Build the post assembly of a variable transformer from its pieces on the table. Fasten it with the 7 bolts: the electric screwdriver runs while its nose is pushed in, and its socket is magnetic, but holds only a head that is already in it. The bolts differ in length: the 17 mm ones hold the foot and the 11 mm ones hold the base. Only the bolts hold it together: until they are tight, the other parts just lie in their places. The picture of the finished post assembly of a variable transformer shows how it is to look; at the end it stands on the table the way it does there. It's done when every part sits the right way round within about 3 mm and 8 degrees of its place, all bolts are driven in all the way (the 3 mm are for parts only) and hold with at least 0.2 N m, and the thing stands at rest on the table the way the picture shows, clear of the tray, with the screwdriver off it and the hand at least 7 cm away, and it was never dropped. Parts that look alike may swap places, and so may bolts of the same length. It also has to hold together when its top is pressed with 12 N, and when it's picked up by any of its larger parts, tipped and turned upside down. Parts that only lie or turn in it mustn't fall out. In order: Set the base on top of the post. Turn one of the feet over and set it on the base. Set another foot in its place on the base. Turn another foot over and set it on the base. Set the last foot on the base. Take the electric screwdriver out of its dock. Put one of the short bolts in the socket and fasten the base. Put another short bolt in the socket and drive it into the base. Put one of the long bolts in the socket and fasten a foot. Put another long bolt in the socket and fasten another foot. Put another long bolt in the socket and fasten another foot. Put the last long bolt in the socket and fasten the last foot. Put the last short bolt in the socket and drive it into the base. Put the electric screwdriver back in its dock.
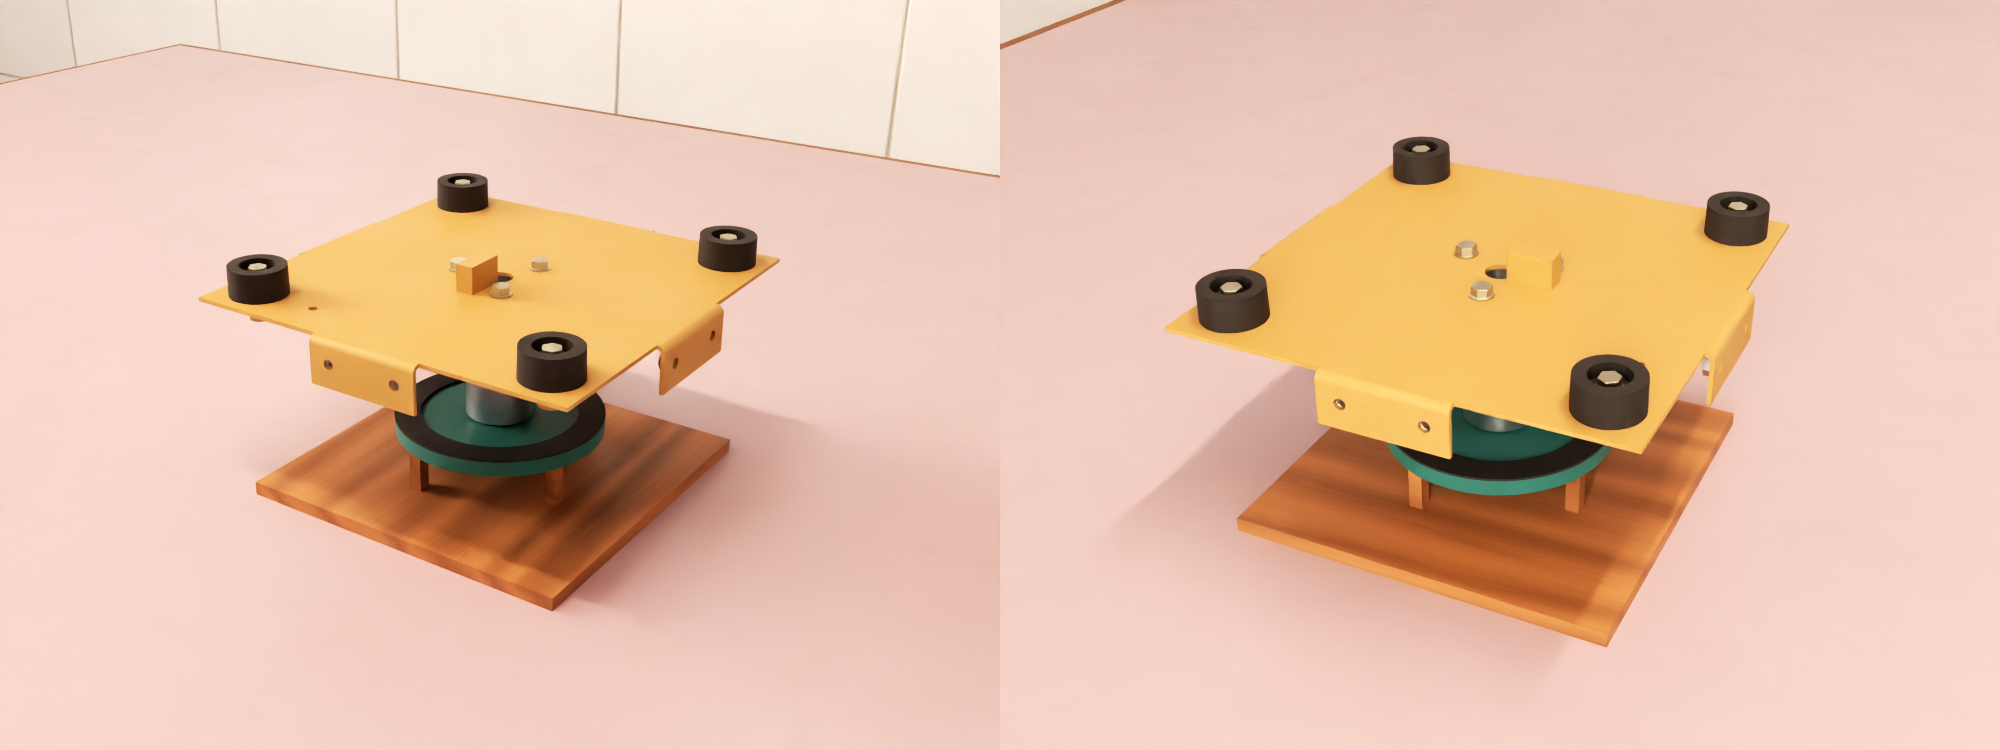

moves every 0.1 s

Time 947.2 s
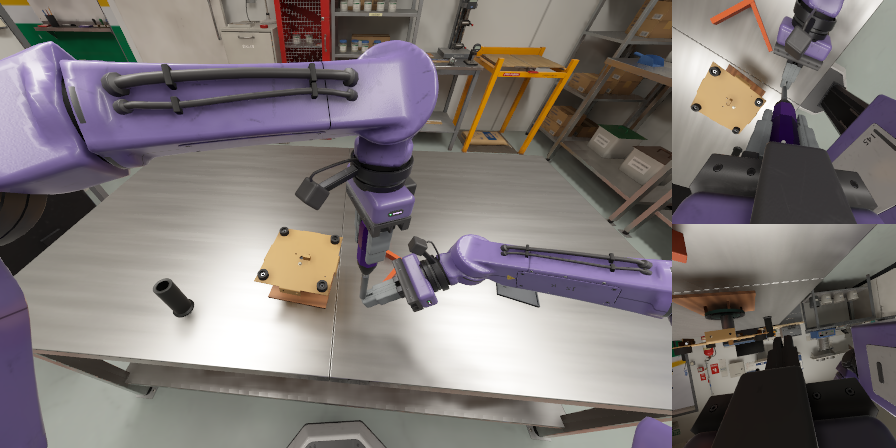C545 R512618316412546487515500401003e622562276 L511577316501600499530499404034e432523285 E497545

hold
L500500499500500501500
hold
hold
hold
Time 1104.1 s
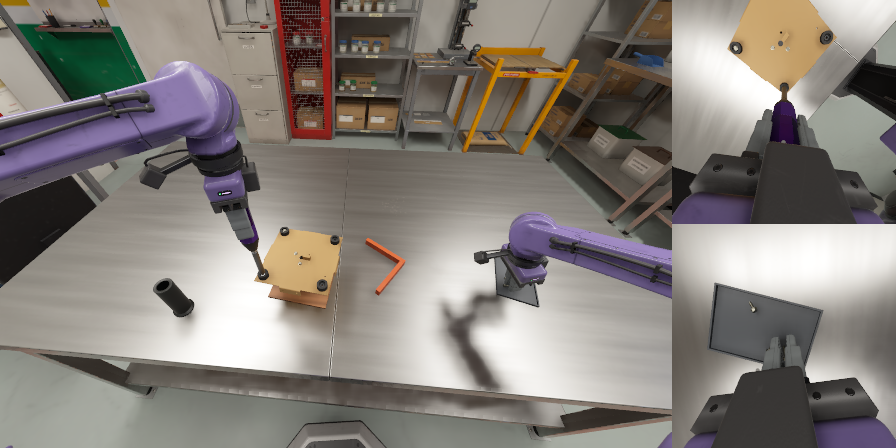C545 R614645341531595502505501400009e625559268 L456584334500600500529500404034e392538280 E497545

L500504500
L500504501
L500505501
hold
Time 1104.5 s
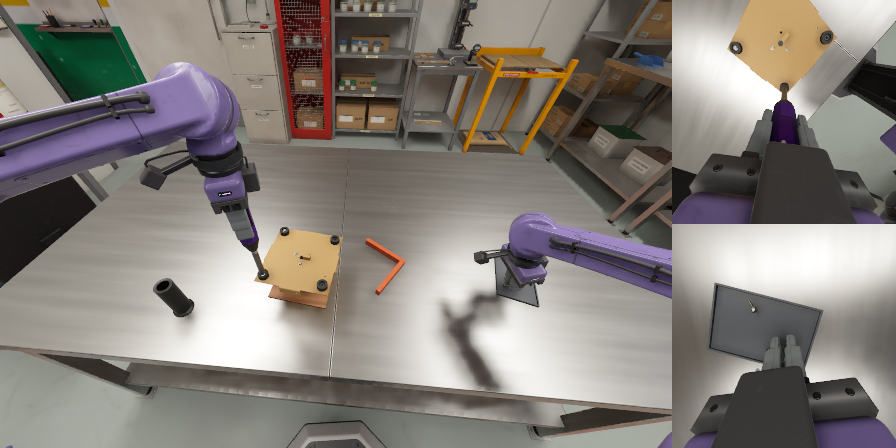C545 R614645341531595502505501400009e625559268 L456584334500600500529500404034e392538280 E497545

hold
hold
L499504500
hold
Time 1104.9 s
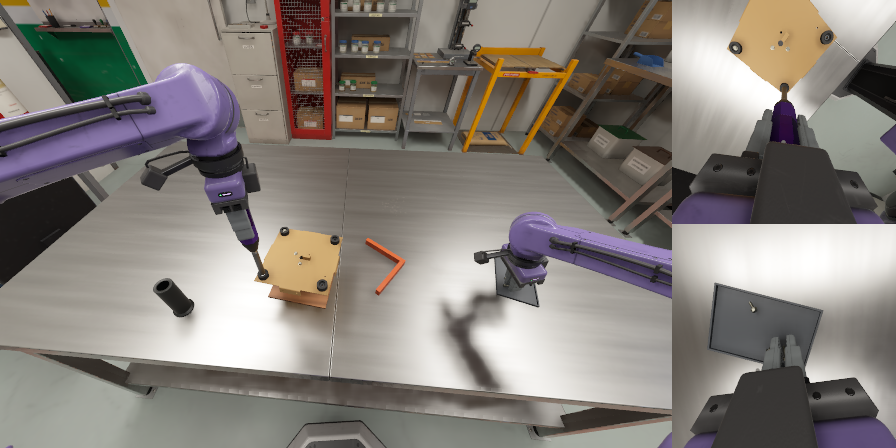C545 R614645341531595502505501400009e625559268 L456585334500600500529500404034e392538280 E497545

L499504500
L499505501
hold
hold
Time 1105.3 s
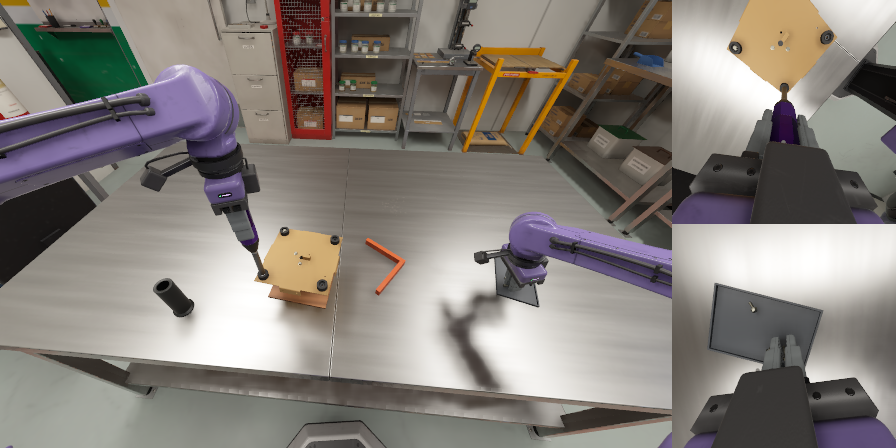C545 R614645341531595502505501400009e625559268 L456585334500600500529500404034e392539280 E497545

L500505501
hold
hold
hold
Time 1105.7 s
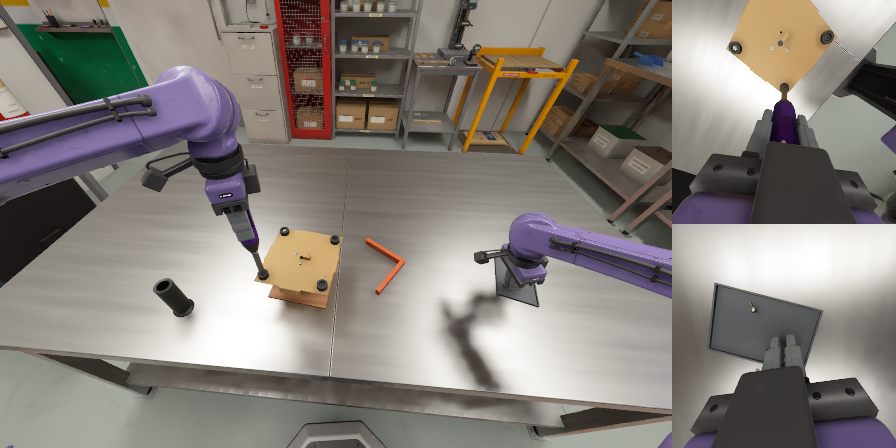C545 R614645341531595502505501400009e625559268 L456585334500600500529500404034e392539280 E497545

hold
hold
hold
L499504500
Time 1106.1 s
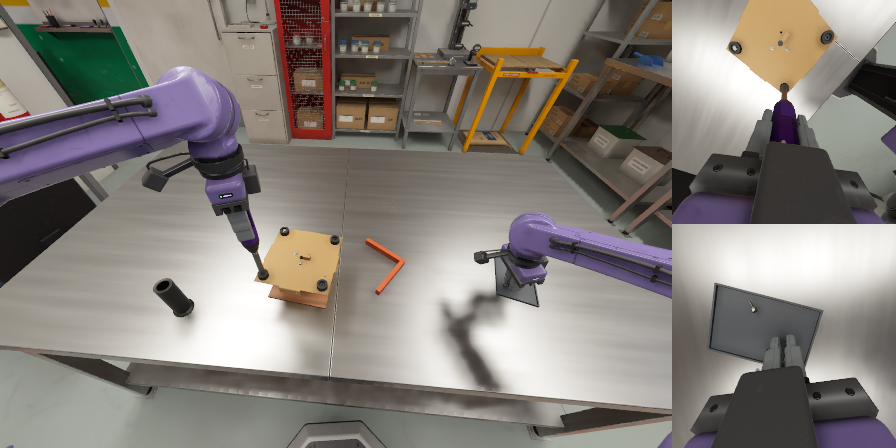C545 R614645341531595502505501400009e625559268 L456585334500600500529500404034e392539280 E497545

hold
L500505500
hold
hold
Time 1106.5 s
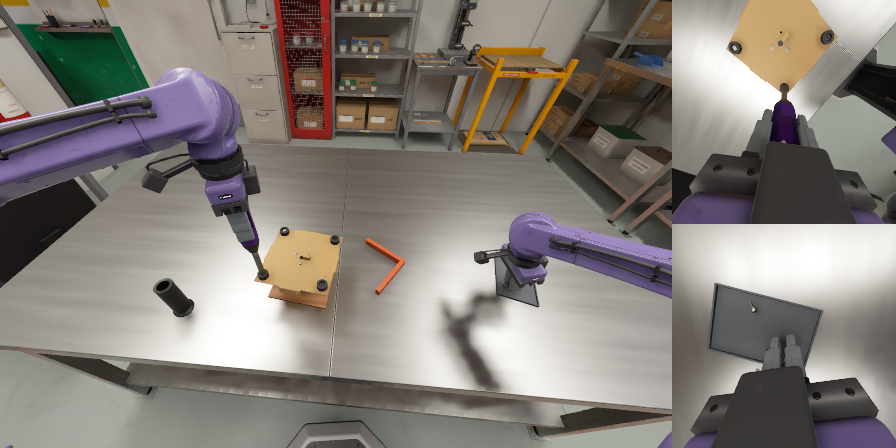C545 R614645341531595502505501400009e625559268 L456586334500600500529500404034e392539280 E497545

hold
hold
hold
hold
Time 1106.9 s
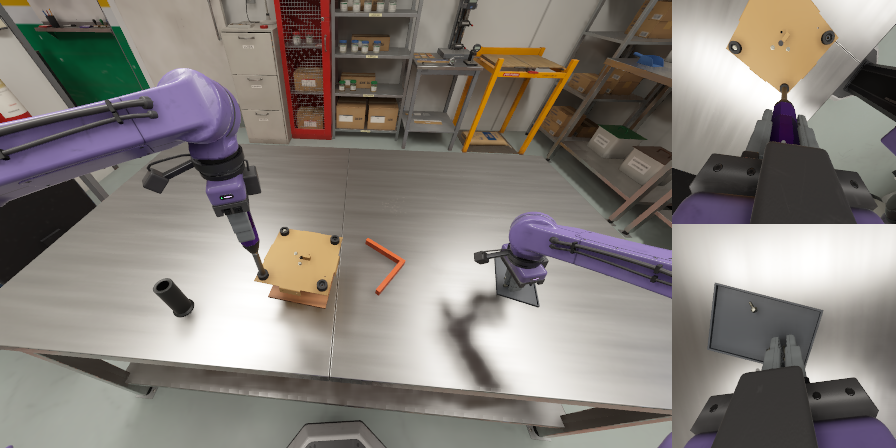C545 R614645341531595502505501400009e625559268 L456586334500600500530500404034e392539280 E497545

hold
hold
hold
hold
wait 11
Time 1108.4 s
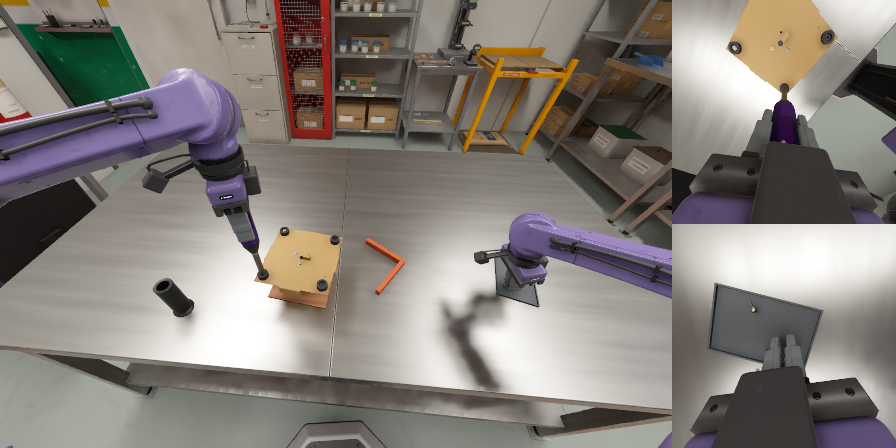C545 R614645341531595502505501400009e625559268 L456586334500600500529500404034e392539280 E497545

hold
hold
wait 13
R500500500500500500491
hold
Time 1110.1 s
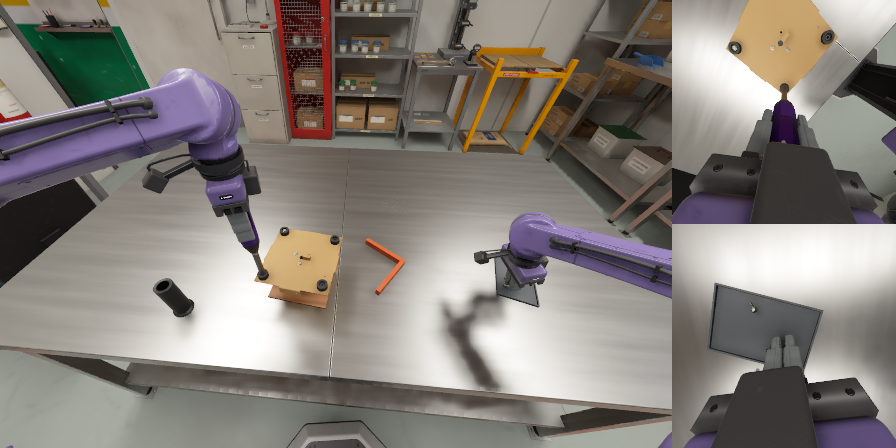C545 R614645341531595502505501400003e625559268 L456586334500600500529500404034e392539280 E497545

hold
R499496500 L499500501
R498490500 L499494501
R491483498499500504500 L500488500
